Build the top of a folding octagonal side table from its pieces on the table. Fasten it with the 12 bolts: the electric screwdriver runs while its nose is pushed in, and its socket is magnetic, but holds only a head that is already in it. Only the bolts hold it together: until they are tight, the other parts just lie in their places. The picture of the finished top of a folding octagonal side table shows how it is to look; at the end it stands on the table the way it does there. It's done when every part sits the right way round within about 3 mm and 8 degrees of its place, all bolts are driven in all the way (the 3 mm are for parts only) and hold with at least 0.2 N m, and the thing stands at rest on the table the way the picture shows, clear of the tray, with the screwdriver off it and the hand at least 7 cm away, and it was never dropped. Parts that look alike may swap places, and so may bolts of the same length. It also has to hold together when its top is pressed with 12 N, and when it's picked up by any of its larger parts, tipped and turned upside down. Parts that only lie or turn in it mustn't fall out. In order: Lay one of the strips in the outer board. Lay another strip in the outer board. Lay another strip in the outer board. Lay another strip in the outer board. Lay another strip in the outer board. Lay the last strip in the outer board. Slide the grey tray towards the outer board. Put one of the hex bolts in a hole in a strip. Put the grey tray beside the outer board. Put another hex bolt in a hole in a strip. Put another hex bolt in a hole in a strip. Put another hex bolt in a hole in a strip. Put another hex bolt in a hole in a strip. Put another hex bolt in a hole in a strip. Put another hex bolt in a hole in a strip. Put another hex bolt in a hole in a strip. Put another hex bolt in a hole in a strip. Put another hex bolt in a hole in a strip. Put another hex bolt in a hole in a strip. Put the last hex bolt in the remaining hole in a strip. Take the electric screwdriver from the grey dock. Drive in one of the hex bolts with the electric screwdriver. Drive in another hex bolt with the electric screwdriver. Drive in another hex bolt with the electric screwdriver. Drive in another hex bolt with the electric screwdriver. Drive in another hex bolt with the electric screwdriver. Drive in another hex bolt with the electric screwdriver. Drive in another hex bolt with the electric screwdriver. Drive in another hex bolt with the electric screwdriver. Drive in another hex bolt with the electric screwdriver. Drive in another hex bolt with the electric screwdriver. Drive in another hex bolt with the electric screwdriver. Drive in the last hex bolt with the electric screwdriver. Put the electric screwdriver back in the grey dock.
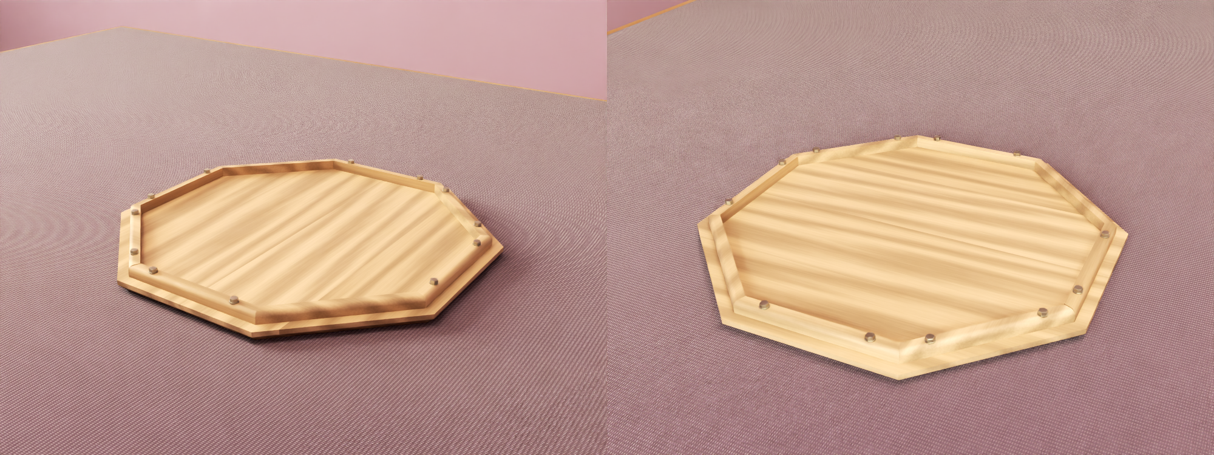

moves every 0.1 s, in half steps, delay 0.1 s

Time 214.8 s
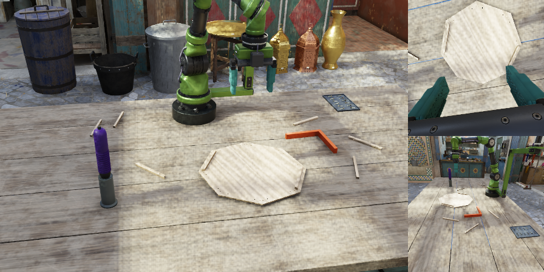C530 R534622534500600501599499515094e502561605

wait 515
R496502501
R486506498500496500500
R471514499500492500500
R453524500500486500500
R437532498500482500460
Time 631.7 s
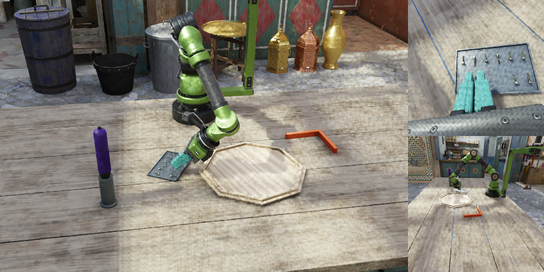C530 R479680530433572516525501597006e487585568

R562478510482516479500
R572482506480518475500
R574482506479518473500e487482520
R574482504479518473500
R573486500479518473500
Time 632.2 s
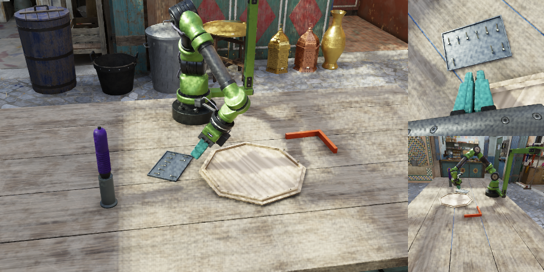C530 R496673532451586511540510591006e485578575

R570490496479518473500
R568492495479520473500
R567492491479520473500
R569494487479518473500
R568498485479518473500
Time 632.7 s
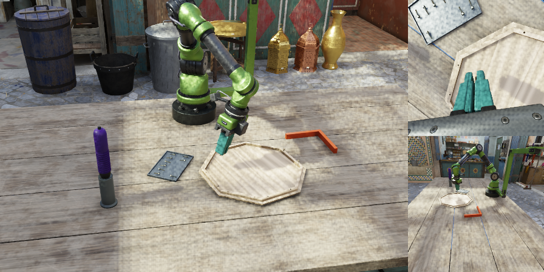C530 R516670531475597500558515580006e484574579

R568500483479518473500e494500499
R568502481479518473500
R567504477479518473500
R567504475479516473500
R563506467477518473500
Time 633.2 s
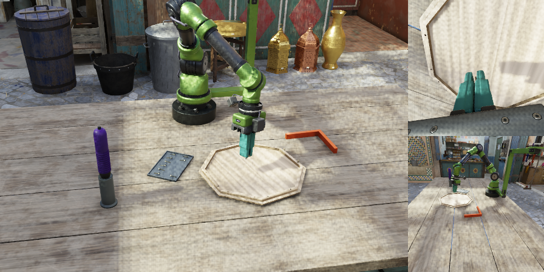C530 R534670526498598483575513565006e484574579

R563506461477518473500
R560508460479518473500
R558512458479518473500
R556514458479518473500e534512486
R552514457480516475500
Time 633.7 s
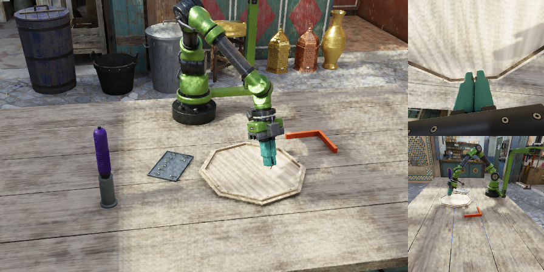C530 R551673516516591462587505549006e490576576

R542514463483514481500
R534514470487512484500
R523516478492508489500
R512522486495504495500
R505520493
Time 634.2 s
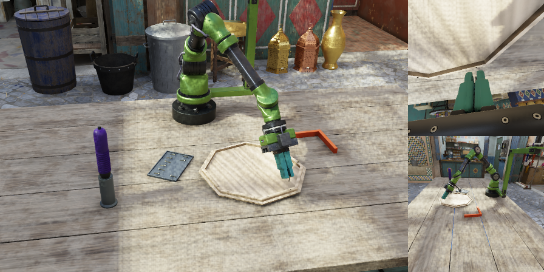C530 R562677507526581448592495539006e501579574

R502516498
R500510500500500498500
R500508500
hold
hold
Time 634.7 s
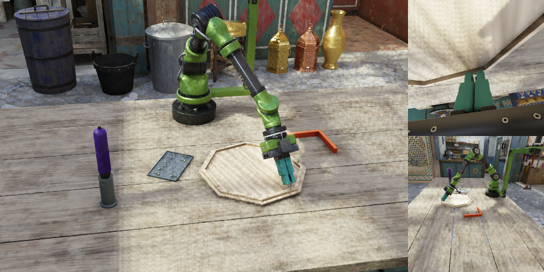C530 R562681506527580447592494538006e503581572

R500500500
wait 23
R502504500
R502506500
R502506500
hold
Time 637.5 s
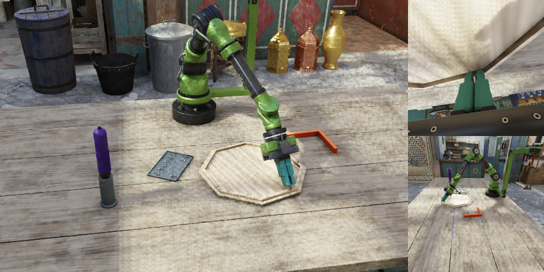C530 R563682506527580447592494538006e503582572

R500502500
hold
R500502500
hold
hold
hold
